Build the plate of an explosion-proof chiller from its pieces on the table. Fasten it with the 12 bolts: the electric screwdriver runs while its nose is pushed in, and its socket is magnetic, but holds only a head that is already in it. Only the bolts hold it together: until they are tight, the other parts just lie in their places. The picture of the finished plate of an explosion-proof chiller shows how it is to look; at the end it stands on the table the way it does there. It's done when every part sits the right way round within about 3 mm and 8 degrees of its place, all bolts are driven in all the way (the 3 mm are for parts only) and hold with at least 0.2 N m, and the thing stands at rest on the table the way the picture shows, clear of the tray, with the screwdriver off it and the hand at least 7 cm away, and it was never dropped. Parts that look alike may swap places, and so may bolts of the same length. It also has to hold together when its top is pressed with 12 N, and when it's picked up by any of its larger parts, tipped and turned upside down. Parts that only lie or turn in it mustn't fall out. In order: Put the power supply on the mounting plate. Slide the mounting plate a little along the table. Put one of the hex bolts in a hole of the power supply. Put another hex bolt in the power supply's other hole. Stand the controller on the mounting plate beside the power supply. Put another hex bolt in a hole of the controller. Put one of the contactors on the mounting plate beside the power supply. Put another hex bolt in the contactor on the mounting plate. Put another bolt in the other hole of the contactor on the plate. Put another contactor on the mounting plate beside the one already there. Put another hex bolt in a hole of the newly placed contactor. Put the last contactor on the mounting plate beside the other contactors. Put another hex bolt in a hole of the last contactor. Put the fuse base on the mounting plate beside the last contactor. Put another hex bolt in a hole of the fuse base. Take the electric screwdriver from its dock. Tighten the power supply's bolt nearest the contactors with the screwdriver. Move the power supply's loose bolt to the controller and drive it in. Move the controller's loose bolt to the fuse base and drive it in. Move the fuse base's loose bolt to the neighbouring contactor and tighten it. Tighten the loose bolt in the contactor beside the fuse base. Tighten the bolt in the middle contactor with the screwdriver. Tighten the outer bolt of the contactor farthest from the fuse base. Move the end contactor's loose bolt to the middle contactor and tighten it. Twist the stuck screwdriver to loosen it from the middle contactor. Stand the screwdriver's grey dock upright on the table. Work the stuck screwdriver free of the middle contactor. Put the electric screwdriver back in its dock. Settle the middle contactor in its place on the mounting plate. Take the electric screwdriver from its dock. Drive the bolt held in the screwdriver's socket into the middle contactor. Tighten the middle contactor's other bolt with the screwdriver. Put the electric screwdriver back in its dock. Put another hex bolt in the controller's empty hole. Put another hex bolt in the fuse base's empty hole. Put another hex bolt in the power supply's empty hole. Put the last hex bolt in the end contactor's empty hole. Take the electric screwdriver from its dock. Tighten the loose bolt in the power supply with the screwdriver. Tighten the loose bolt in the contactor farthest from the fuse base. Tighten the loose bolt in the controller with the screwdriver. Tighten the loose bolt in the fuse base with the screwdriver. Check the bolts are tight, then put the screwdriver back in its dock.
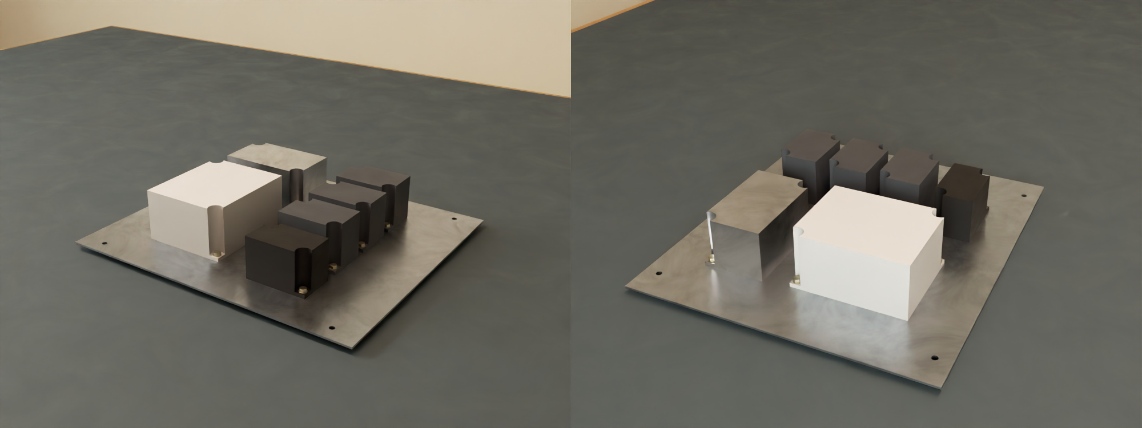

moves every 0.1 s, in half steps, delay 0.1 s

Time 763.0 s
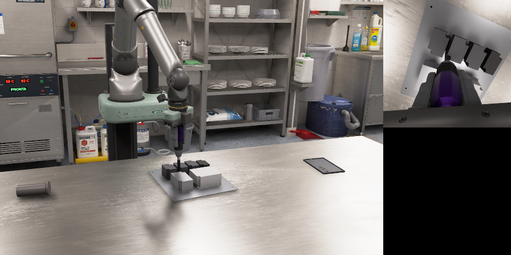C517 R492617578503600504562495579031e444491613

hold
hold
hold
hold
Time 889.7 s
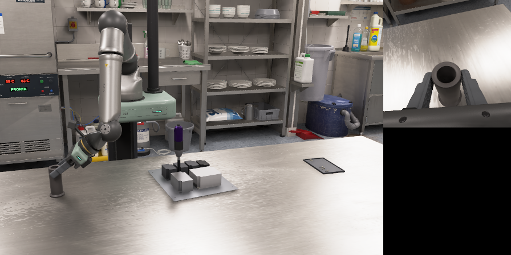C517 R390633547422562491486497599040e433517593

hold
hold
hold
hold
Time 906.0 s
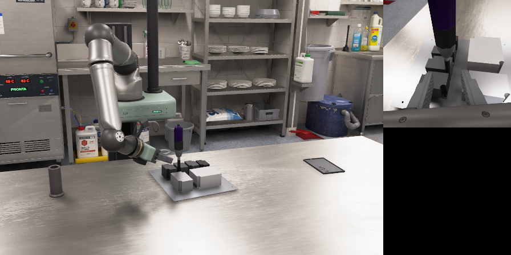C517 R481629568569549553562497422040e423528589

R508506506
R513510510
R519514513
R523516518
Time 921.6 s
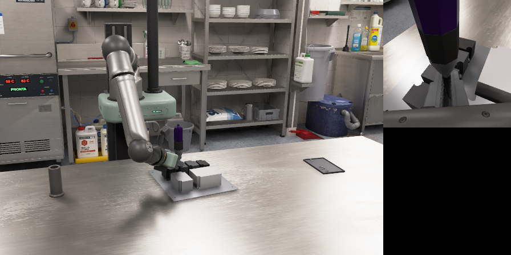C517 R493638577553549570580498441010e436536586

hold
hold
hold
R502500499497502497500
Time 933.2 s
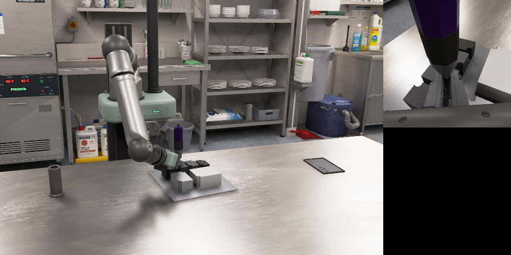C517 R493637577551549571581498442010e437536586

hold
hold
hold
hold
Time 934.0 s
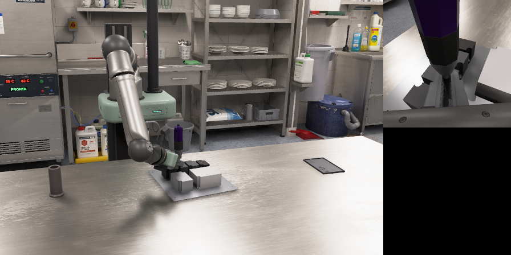C517 R493637577551549571581498442010e437537586

hold
hold
hold
hold
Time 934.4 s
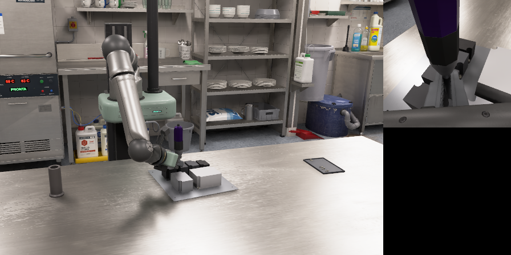C517 R493637577552549571581498442010e437536586

hold
hold
R502500499498500501500
R499500498498500501500
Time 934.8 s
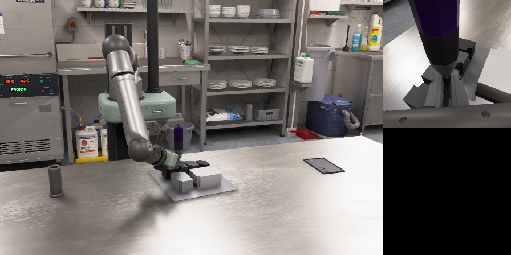C517 R493637577551549571581498442010e437537586

hold
hold
hold
hold
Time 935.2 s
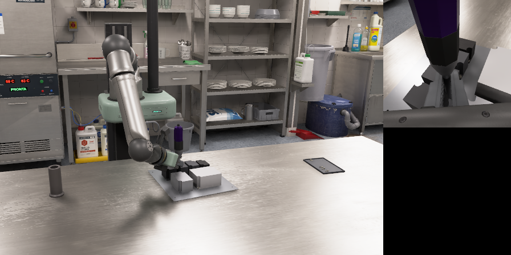C517 R493637577551549571582498442010e437536586

hold
hold
hold
hold
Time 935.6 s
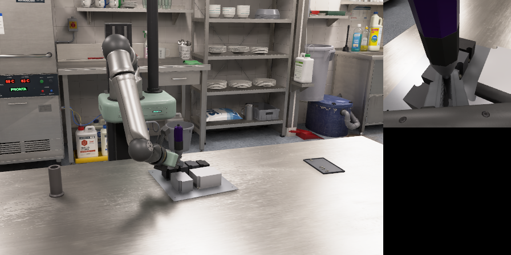C517 R493637577551549570582498442010e437536586

hold
hold
R502500499500506500500
R502500499501512502500
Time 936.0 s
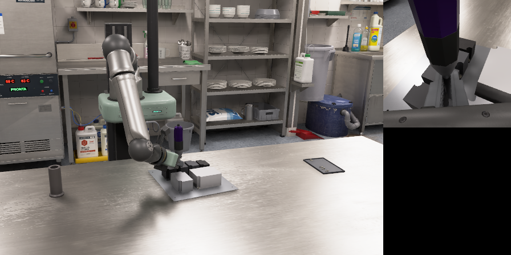C517 R493637577551549570582498442010e437536586

R502500499501514502500
R502500499501514502500
R502500499500514500500
R502500499501514502500
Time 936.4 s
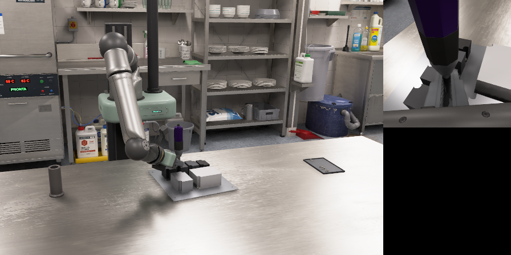C517 R492637577557549565576498435010e434534586

hold
R502500499501504502500
hold
hold
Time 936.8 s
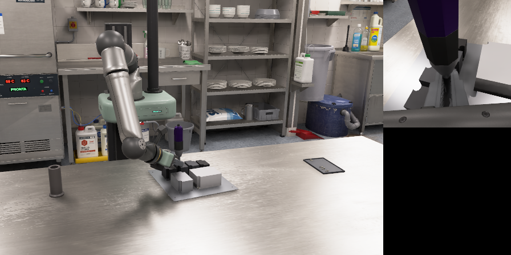C517 R492637577561549562571499430010e432533587

hold
hold
hold
hold
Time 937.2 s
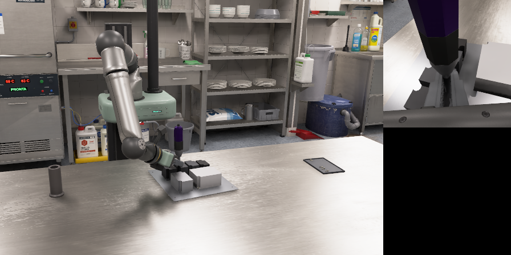C517 R492637577562549561571499429010e432533587

hold
hold
R500500500500498500500
R500500500500496500500
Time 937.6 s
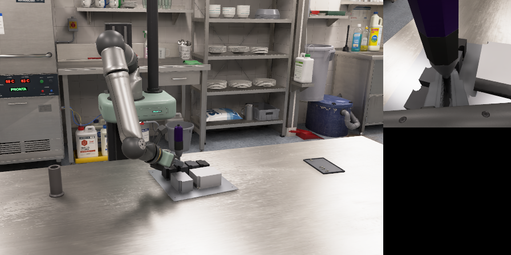C517 R492637577561549562571499430010e432533587

R501500502500494500500
R501500502500494500500
R500500500500492500500
R500500500500492500500
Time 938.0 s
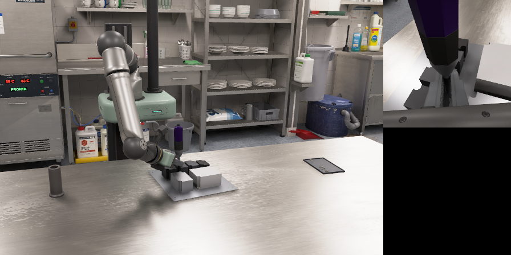C517 R492637577559549563573499432010e433534587

R500500500500494500500
R500500500500494500500
R500498500500492500500
R500498500500494500500
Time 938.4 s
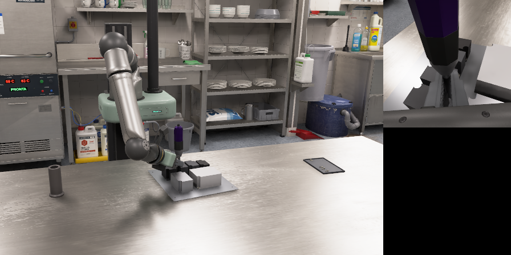C517 R493637577556550567577499436010e435535586

R502498499500494500500
hold
hold
hold
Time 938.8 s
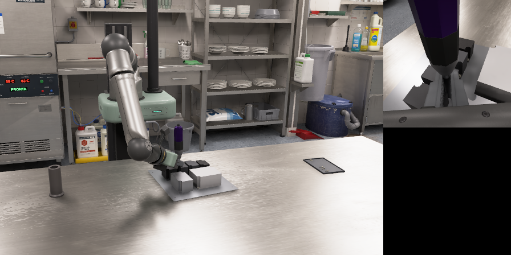C517 R493637577553550569580498440010e436535586

hold
hold
hold
hold
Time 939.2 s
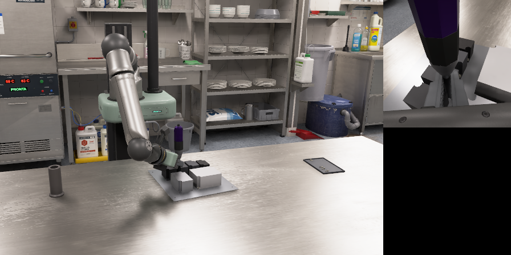C517 R493637577552550569580499440010e436536586

hold
R502500499500506500500
R502500499501514502500
R502500499501518502500
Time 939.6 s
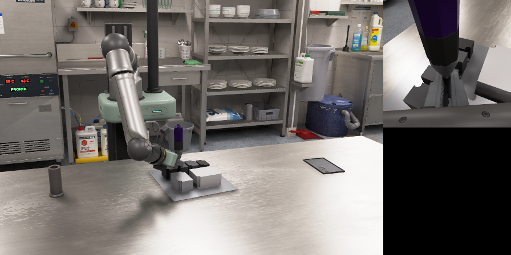C517 R493637577554550568579499439010e436535586

R502500499501518502500
R502500499501512502500
hold
hold
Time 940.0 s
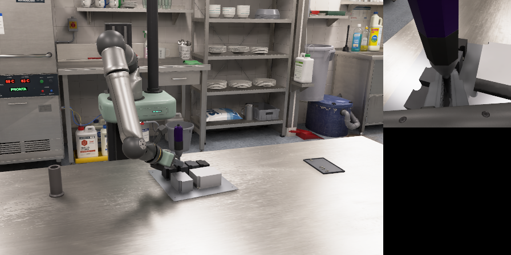C517 R492637577561550562571499430010e432533587

hold
hold
hold
hold
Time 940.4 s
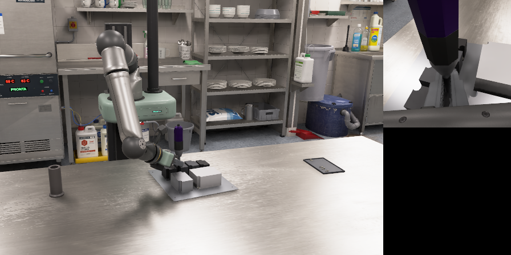C517 R492637577561550562571499430010e432533587

hold
hold
R501500502500498500500
R501500502500496500500
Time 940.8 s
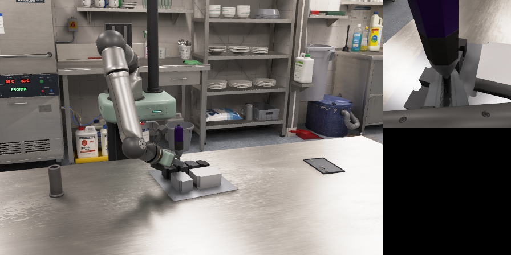C517 R492637577561550562572499430010e432533587

R501500502500494500500
R501500502500492500500
R503500500500492500500
R503500500500494500500
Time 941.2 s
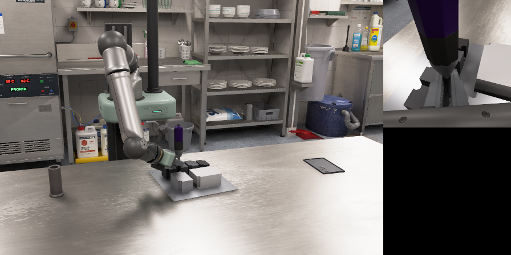C517 R493637577558550564575499434010e434534587

R503500500500494500500
R503500500500494500500
R501498502502494499500
R501498502500492500500
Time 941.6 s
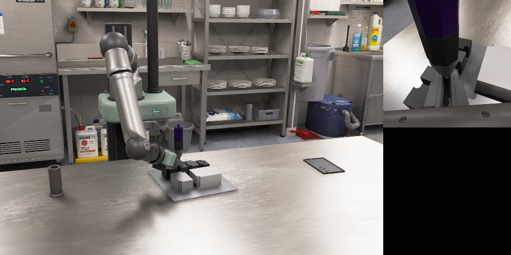C517 R493637577555550567578499437010e435534586

hold
hold
hold
hold
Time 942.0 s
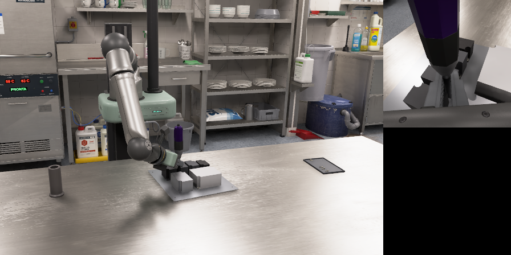C517 R493637577553550569580499440010e436535586

hold
hold
hold
hold
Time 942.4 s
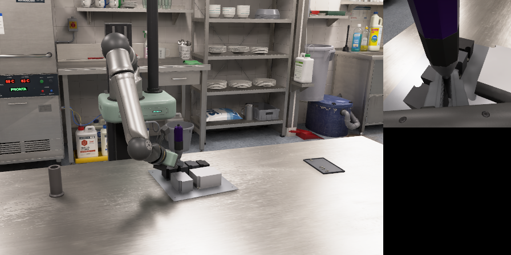C517 R493637577553550569580498440010e436535586

hold
R502500499502506499500
R502500499503514500500
R502500499501518502500
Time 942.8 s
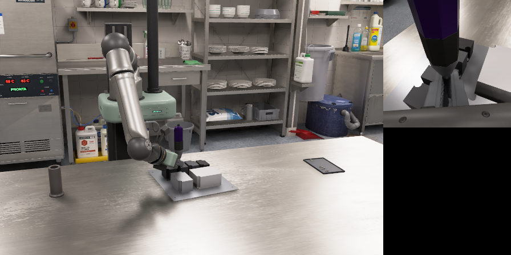C517 R493637577555550567578498437010e435534586

R502500499501516502500
R502500499501512502500
hold
hold
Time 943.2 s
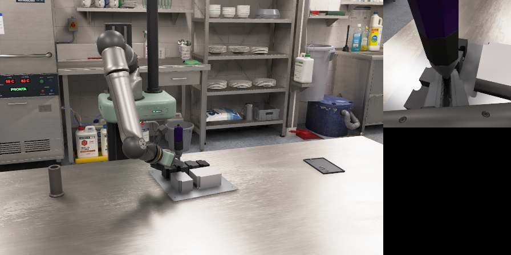C517 R493637577561550562571499430010e432533587

hold
hold
hold
hold
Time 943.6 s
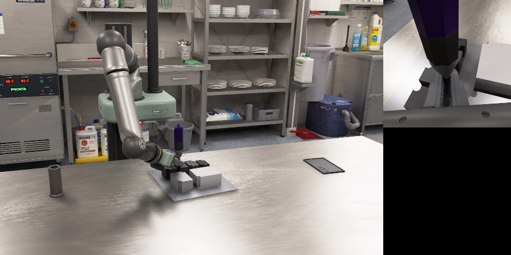C517 R493637577561550561571499430010e432533587

hold
hold
R501500502500498500500
R501498502500496500500
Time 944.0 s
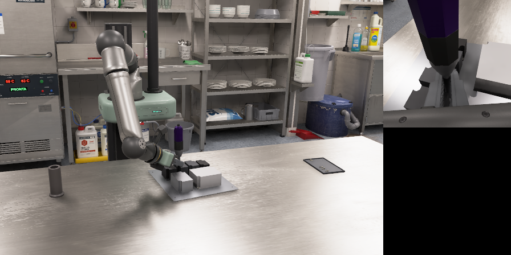C517 R493637577561550561571499430010e432533587

R501498502500494500500
R501498502500492500500
R501498502500492500500
R501498502500492500500
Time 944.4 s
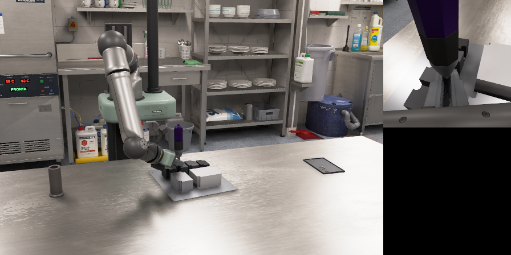C517 R493637577559550564574499433010e433533587

R501498502502494499500
R501500502502494499500
R501500502500492500500
R501500502500492500500
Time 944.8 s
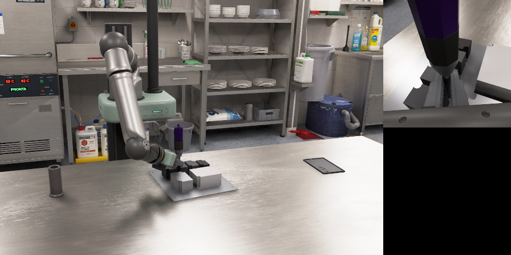C517 R493637577555550567577499437010e435534586

hold
hold
hold
hold
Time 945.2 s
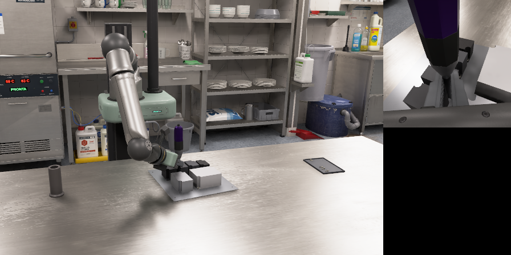C517 R493637577553550569580498440010e436535586

hold
hold
hold
hold
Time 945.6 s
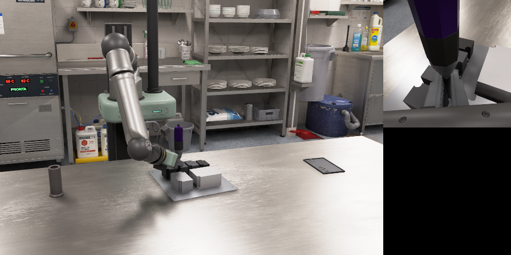C517 R493637577553550569580498440010e436535586

hold
R500500500500502500500
R502500499501508502500
R502500499501516502500
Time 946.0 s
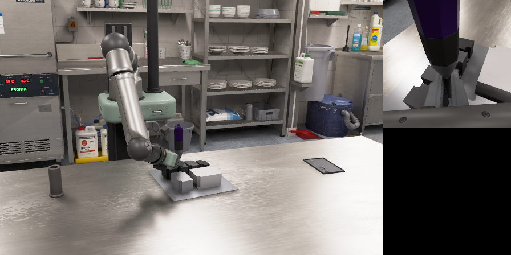C517 R493637577554550568579499439010e435535586

R502500499501518502500
R502500499501514502500
R502500499501508502500
hold
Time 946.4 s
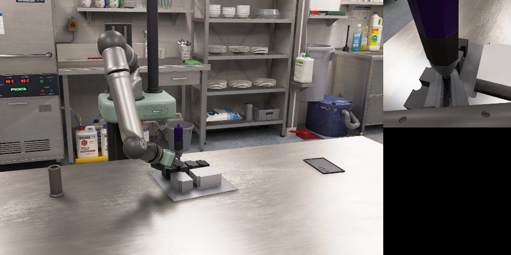C517 R493637577561550562572499430010e432533587

hold
hold
hold
hold
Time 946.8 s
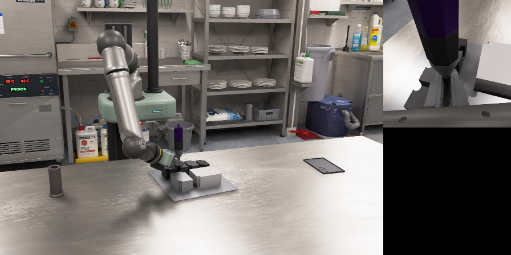C517 R493637577561550562571499430010e432533587

hold
hold
hold
hold
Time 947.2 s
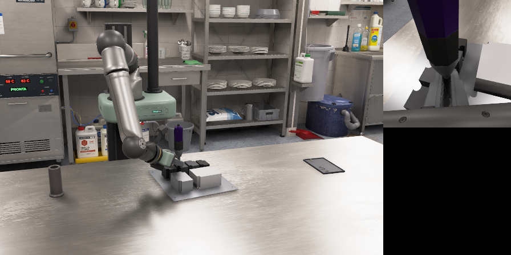C517 R493637577561550561571499430010e432533587

hold
hold
hold
hold
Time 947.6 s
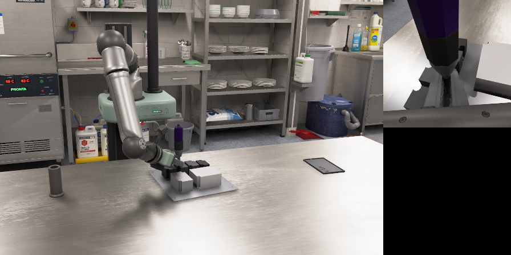C517 R493637577561550562571499430010e432533587

hold
hold
hold
hold
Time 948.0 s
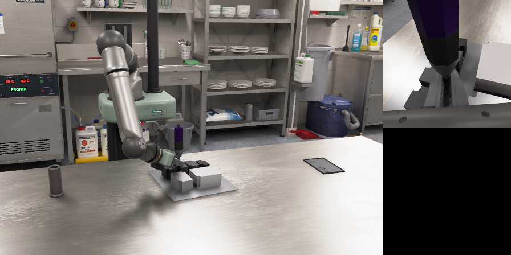C517 R493637577561550562572499430010e433533587

hold
hold
hold
hold
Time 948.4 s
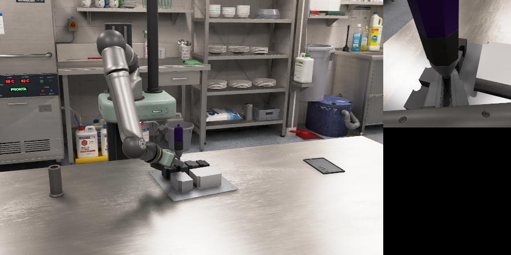C517 R493637577561550562571499430010e433533587

hold
hold
hold
hold
